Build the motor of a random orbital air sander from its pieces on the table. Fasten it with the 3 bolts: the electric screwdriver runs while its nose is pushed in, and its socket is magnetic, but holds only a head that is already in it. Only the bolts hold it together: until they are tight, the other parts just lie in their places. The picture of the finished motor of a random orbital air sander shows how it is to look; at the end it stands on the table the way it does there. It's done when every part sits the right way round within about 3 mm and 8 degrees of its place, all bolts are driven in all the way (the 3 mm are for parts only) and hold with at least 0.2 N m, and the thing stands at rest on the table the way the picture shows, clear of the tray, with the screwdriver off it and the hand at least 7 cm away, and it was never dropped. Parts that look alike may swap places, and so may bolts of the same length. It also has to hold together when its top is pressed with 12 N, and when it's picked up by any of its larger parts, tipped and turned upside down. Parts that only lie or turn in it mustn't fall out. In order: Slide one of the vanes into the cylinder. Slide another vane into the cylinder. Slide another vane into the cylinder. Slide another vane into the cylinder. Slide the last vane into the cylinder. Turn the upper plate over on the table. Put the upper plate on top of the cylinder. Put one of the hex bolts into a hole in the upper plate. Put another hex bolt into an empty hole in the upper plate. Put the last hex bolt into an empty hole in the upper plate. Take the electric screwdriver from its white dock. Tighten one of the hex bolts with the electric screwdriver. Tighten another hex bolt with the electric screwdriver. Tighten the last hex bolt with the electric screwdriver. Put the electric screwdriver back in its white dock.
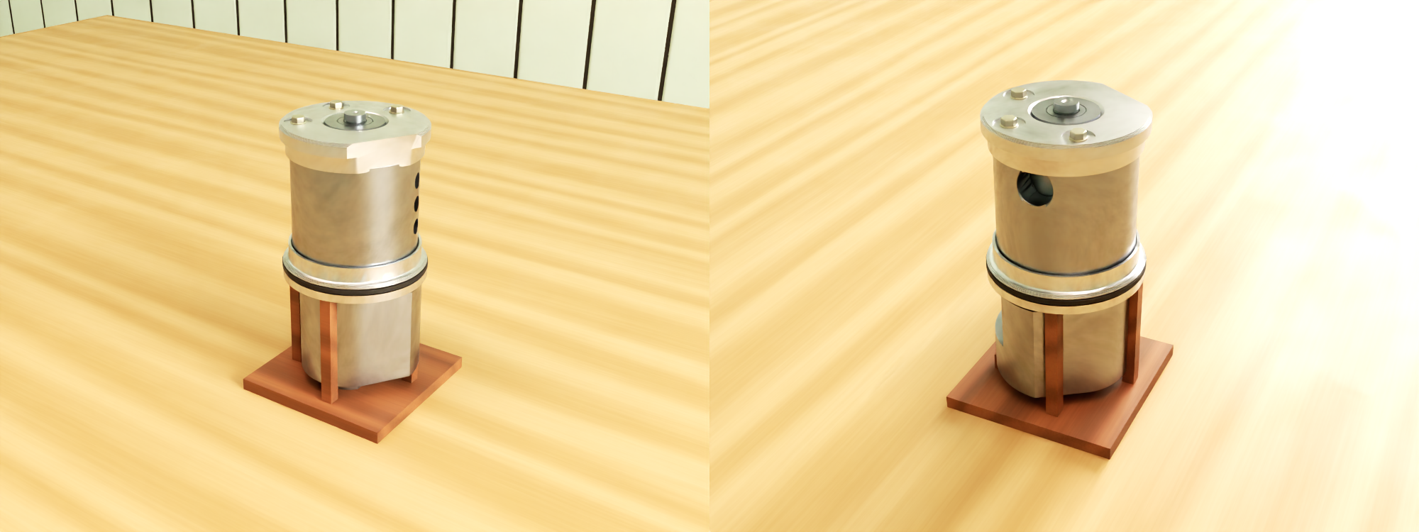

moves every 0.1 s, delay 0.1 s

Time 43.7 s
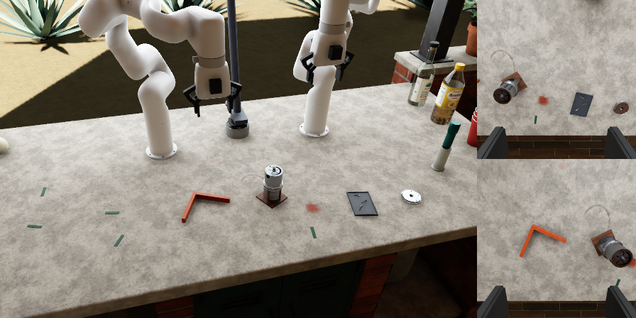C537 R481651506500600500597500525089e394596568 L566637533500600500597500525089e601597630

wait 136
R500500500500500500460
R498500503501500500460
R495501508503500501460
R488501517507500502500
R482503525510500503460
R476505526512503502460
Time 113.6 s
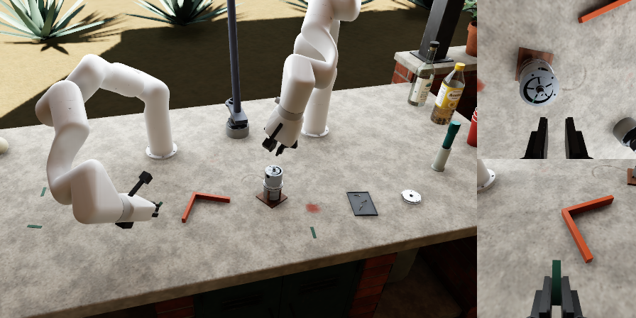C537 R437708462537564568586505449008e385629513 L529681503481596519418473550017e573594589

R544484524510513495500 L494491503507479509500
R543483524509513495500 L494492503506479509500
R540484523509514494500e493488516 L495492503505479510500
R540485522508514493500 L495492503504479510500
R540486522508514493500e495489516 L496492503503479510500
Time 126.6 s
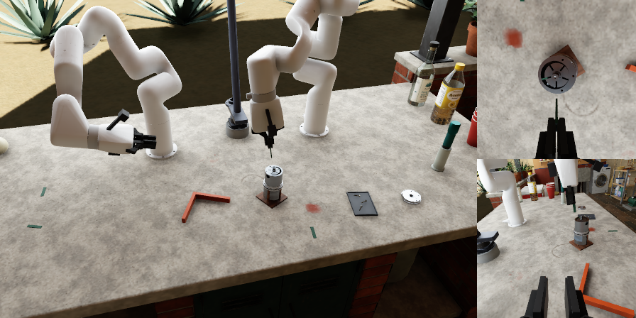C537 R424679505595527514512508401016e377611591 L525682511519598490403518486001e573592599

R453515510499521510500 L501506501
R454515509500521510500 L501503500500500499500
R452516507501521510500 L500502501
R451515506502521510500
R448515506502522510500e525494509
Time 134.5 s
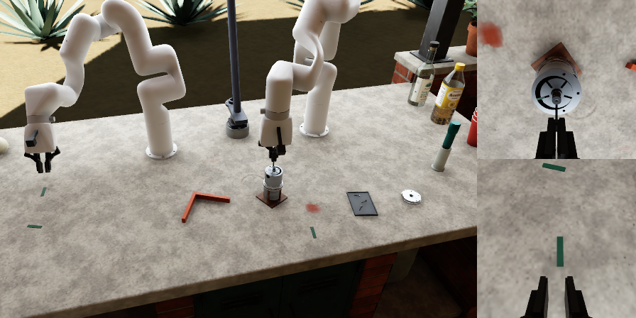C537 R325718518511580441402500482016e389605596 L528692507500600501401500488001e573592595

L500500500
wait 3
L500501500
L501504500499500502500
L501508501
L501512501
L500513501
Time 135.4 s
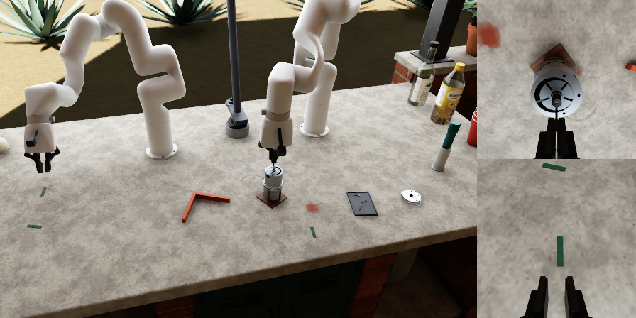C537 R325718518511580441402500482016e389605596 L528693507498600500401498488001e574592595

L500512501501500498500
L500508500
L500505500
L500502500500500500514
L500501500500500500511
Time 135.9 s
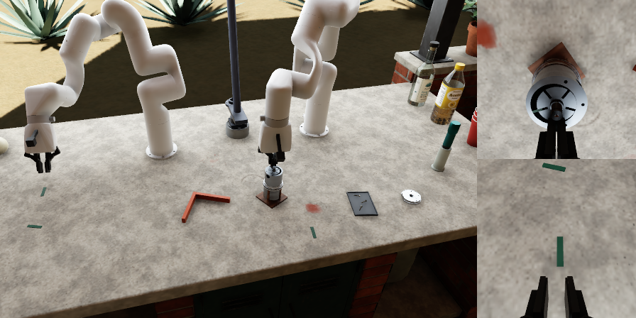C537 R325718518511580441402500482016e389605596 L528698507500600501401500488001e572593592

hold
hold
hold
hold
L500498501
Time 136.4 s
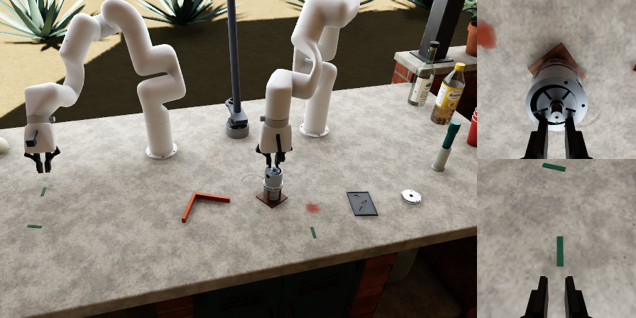C537 R325718518511580441402500482016e389605596 L528698507500600501401500488017e572593592

L500495501
L500490500
L500485499
L500483499
L499482500
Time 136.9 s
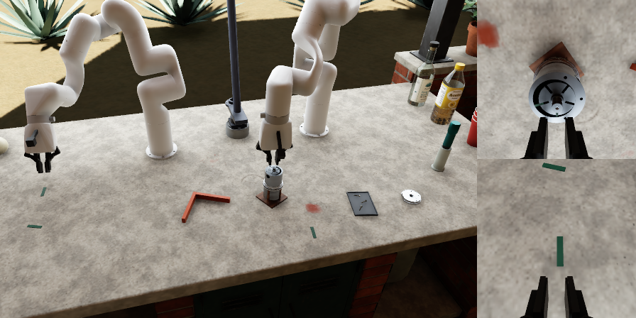C537 R325718518511580441402500482016e389605596 L528695507500600501401500488017e573593594

L499485500
L500490500
L501496500
hold
hold
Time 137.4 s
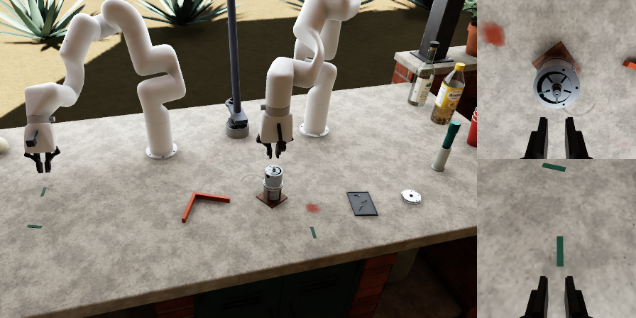C537 R325718518511580441402500482016e389605596 L528689507500600501401500488017e574592596

hold
hold
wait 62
R500501498
R500504494
R500507489
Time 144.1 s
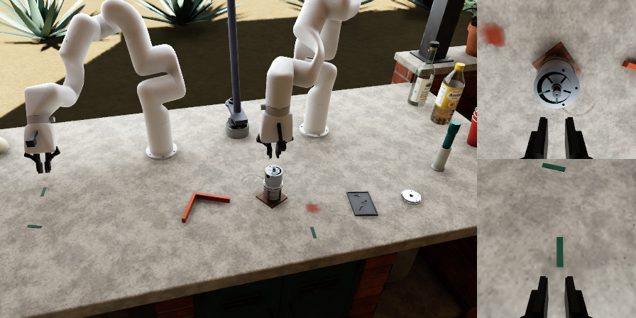C537 R325718517511580441402500482016e389605596 L528688507500600501401500488017e574592596

R501511484
R502514481
R503515481
R500513486
R500509491
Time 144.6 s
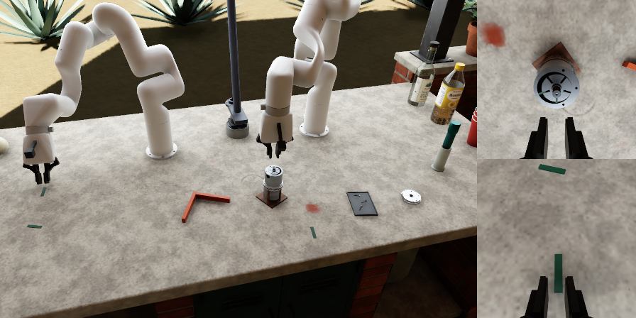C537 R326724509511580441402500482016e381609594 L528688507500600501401500488017e574592596

R499506496
R500504498
R500503499
R500502499
R500502500
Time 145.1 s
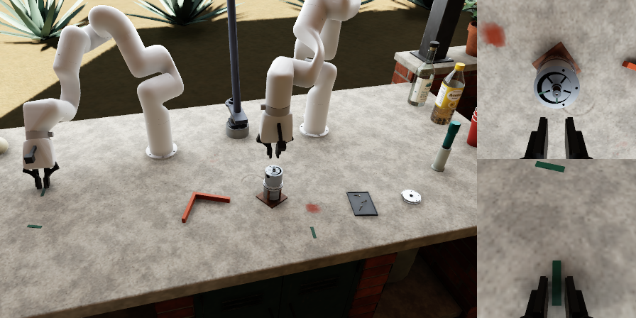C537 R326727507511580441402500482016e377611593 L528688507500600501401500488017e574592596

R499502501
R500502501500500500484
hold
hold
hold
R500502500
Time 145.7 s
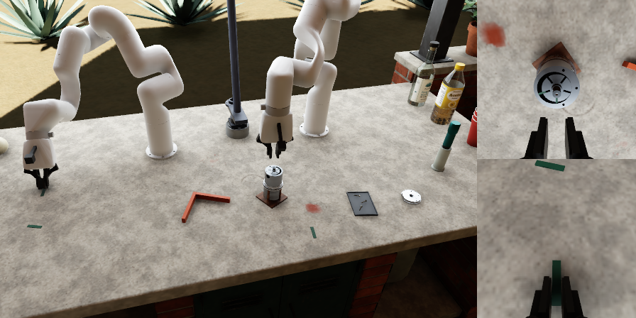C537 R326727507511580441402500482009e377611593 L528688507500600501401500488017e574592596

hold
hold
R500501500
R500499500
R500495500
R501491500
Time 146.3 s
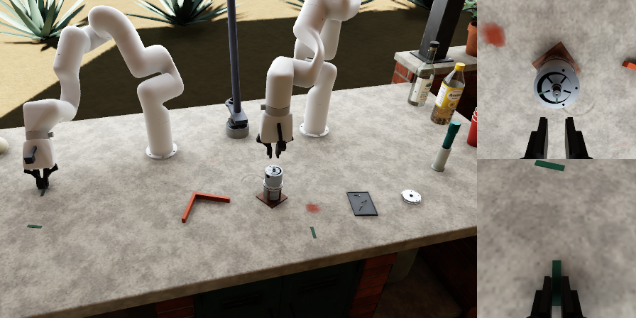C537 R326727507511580441402500482008e377611593 L528688507500600501401500488017e574592596

R501491500
hold
hold
hold
hold
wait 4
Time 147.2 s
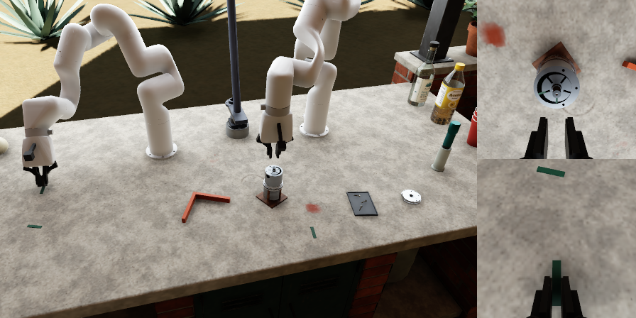C537 R326725507511580441402500482008e379609593 L528688507500600501401500488017e574592596

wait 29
R500499500
R501496500 L499498500499502499500
R503491500499499500500 L499497500499505499500
R512487500498496499500 L497496500498510499500
R523483499497492498500e516492505 L497496500498514499500
R536483498495487496500 L495495501497519498500
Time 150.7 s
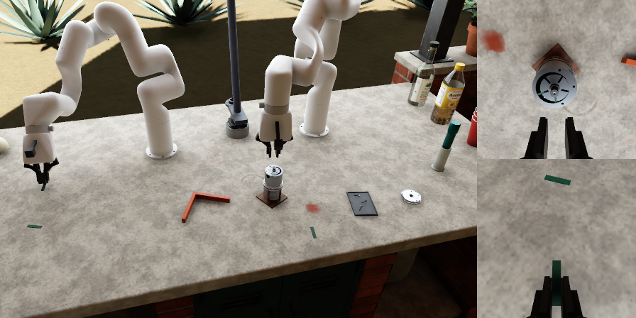C537 R329720507513579440402500479008e382608594 L528687507501600499400501498017e574592597

R545483499494484495500 L496495500496522498500
R552486500493483493500 L496495501495524498500
R554487498493482493500e513500512 L497496502495524499500
R555489498494481492500 L495495502495524500500
R554490498495481492500 L496495501495524500500
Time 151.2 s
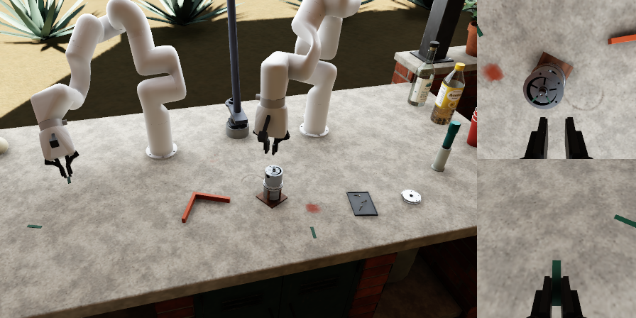C537 R357712506540569440414506449008e392605601 L525685507501599490409505542017e576591601

R554491497495481491500 L497495502495524500500
R553491496495482491500 L498495502495524500500
R555490495496482491500 L499495503495524501500
R554490496497482492500 L499494502495524502500
R554490496497481491500 L499495502495525502500
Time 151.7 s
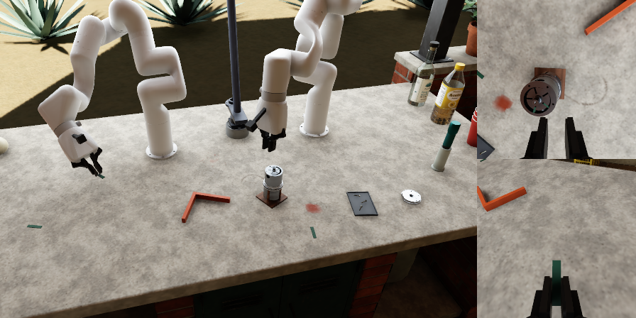C537 R382708505565558451434512426008e392608604 L524682508495598482432510573017e578591606

R552490495497482491500 L498496502496525502500
R552490493498483491500e481504489 L498495502496524503500
R553490492499483491500 L499496503496524503500
R556489494500482491500 L499496503496525504500
R555489496501483491500 L499496503497525504500
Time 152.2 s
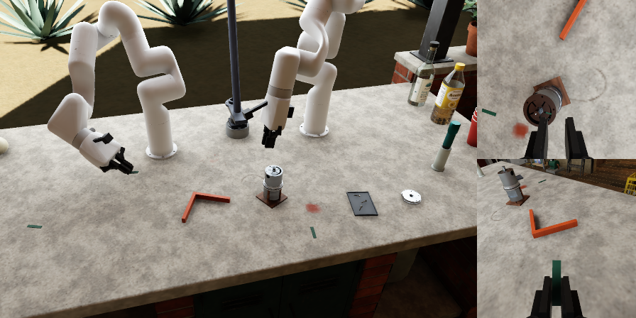C537 R410703501585545474463518409008e384610600 L523680510482596479470515594017e582591611

R554489496501484491500 L501495502497524504500e511501501
R553490496501484491500 L500495503497525504500
R552490496502484491500 L501496502498525505500
R550490497503484492500 L500494501498524505500
R552490496503484492500 L500494498496523506500
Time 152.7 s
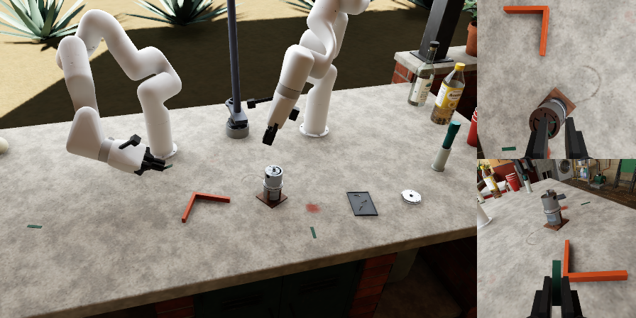C537 R438697500595531503495524403008e370615586 L523677511467593486512519597017e587591611

R553490495503484492500 L500493495493522507500
R553490495504484493500 L502493488490519509500
R552490495504484493500e492516438 L501492483488517511500
R552490495505485493500 L500494481487514512500
R552490495505485494500 L497496483487512511500
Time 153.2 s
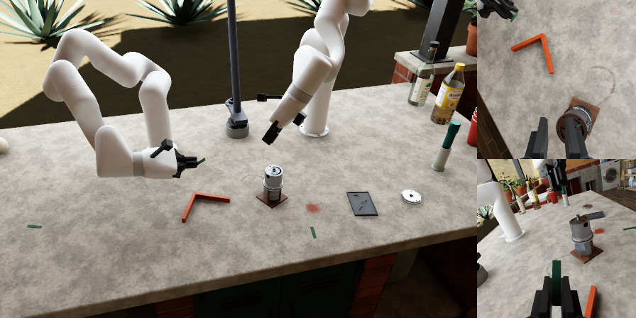C537 R465692497593516533527529408008e360623557 L524673505448585486541538583017e588591609

R554491495506485495500 L496500486490509509500
R557491495506484495500 L495502488493507507500
R554492495506486495500 L495504493496504504500
R551491495506487496500e533523446 L496505496
R545491497505489497500 L498504498
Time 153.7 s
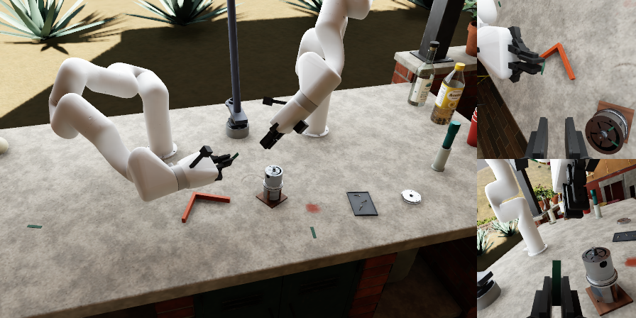C537 R496687495580501560556536425008e372638517 L521674499437575483545554571017e586591604

R536490499504492498500
R524492500502496498500
R514494501501498499500
R506497500
hold
